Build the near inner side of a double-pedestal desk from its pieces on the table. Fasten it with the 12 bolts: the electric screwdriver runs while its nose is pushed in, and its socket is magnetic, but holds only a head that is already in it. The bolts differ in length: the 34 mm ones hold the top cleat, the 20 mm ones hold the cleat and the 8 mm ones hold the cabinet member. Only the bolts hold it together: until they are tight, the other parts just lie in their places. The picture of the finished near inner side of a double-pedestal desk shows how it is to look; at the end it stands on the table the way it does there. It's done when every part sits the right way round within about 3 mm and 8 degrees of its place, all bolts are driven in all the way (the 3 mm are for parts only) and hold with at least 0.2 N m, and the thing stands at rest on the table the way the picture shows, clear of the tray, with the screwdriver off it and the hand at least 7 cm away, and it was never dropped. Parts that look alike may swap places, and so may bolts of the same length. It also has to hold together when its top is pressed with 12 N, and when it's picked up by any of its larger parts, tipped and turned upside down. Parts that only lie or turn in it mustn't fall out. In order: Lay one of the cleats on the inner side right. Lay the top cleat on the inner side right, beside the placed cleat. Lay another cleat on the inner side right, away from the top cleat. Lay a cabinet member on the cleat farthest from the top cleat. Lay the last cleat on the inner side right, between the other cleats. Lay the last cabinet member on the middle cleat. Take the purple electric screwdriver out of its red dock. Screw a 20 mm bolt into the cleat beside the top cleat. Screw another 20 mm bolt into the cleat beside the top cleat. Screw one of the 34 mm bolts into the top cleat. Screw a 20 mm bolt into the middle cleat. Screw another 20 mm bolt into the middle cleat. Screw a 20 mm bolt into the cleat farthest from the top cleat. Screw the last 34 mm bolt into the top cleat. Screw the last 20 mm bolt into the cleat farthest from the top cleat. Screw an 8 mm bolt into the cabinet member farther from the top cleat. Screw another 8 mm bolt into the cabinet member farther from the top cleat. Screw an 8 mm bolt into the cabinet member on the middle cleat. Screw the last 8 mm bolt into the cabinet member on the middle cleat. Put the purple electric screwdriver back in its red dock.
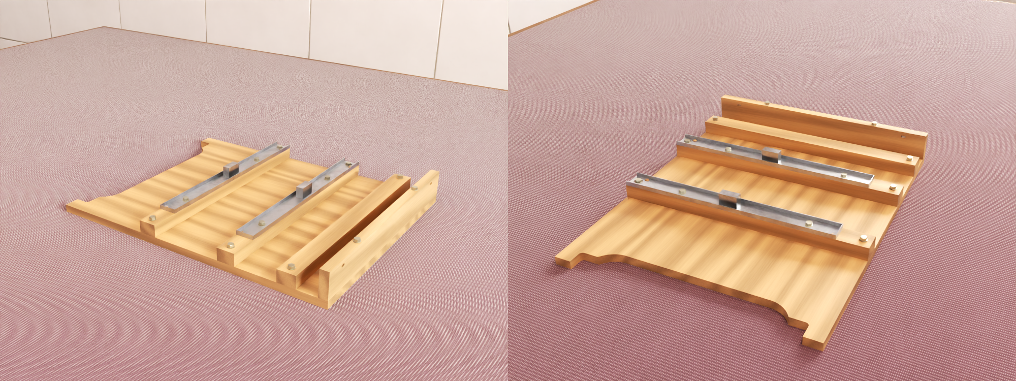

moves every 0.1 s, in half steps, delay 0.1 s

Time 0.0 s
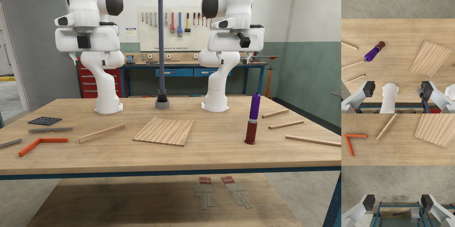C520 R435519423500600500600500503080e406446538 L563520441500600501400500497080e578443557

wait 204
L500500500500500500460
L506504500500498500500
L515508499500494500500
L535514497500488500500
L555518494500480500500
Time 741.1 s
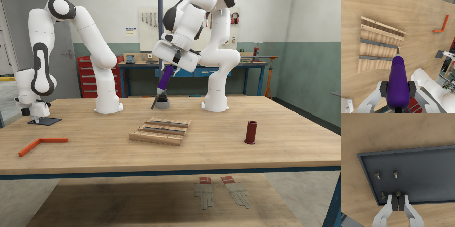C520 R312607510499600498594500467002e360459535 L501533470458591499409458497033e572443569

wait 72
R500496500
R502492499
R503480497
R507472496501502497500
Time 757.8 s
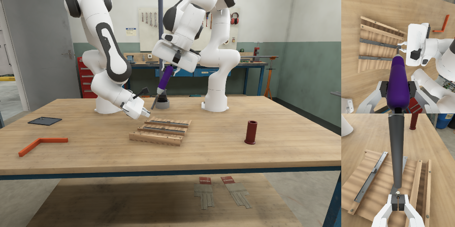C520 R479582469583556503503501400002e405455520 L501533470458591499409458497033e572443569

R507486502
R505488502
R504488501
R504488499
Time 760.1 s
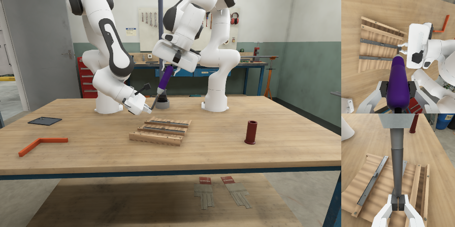C520 R481577469583556503503500400002e407453524 L501533470458591498409458497033e572443570

hold
hold
R500500500
hold
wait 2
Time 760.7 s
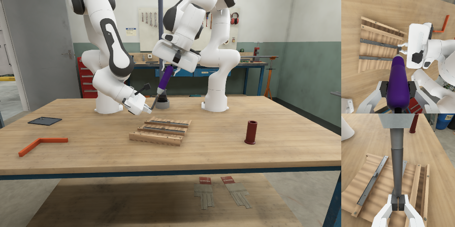C520 R481577469583556503503500400002e409452525 L501533470458591498409458497033e572443570

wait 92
R502500499500500500515
R502500499500500500508
hold
hold
hold
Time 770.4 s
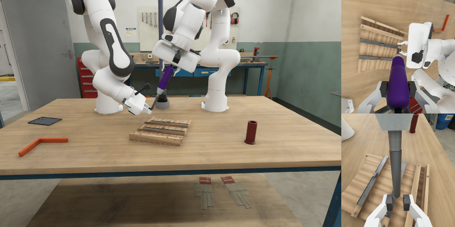C520 R481577469583556503503500400016e409452525 L501533470458591499409458497033e572443569

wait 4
R498500501
R496498499
R489492499
R482488498
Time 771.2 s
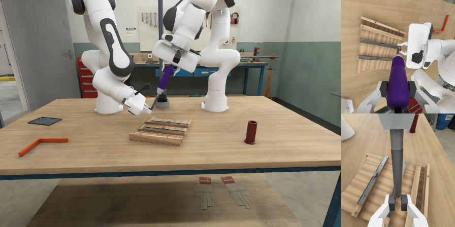C520 R481577469583556503503500400010e409452525 L501533470458591499409458497033e572443569

R468484498499500503500
R454484497495498504500 L500500500
R438492498491494510500 L504504505501500496500
R420502496487490513500 L509508514501500489500
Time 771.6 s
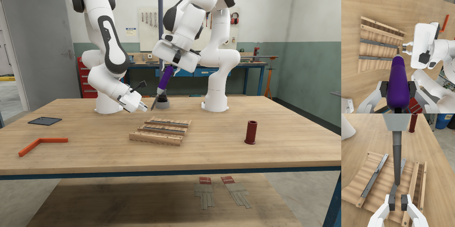C520 R474574469582558503504499400010e408450530 L501533470458591499409458497033e572443569

R406510496482486517500 L518516528501500483500
R395516496481484519500 L523522537500500477500
R394520498482482521500 L528530545500500470500
R394522500482484521500 L530534551501500466500
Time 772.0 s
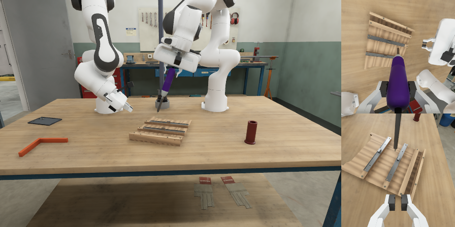C520 R453576468573568502516487402010e404447535 L505537477472596499404472496033e572443574

R394520506484484520500 L532536550502502468500
R395516508486484520500 L528534545501502472500
R394516513485484518500 L522532535501500478500
R394516517487486517500 L517530524501500485500
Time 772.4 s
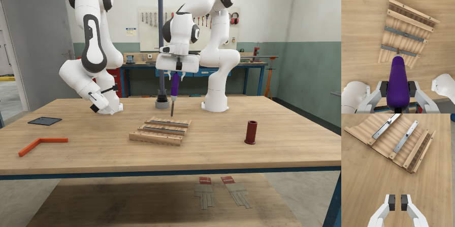C520 R433580469564576502528479406010e402446537 L511544485492600500400492497033e571443578

R393516520489486517500 L508522512502500493500
R394516517489484517500 L504512505501500497500
R395516519489484517500 L501504502
R397514520489486518500
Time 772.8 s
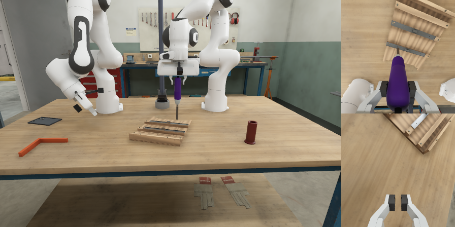C520 R411583473555583501541474413010e398446539 L513549489499600501400499496033e570443578

R398514522491486518500
R400514524493484515500
R398514529493484515500
R398514535493486515500
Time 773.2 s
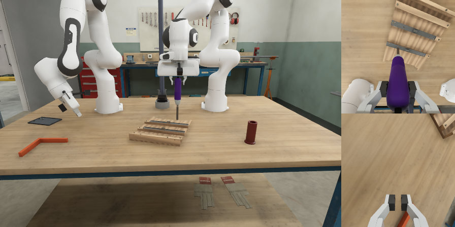C520 R387586478544590501555473421010e393446540 L513549489499600501400499497033e570443578

R397514537493486515500
R397512539493484517500
R398512541493484517500
R401512544493484517500
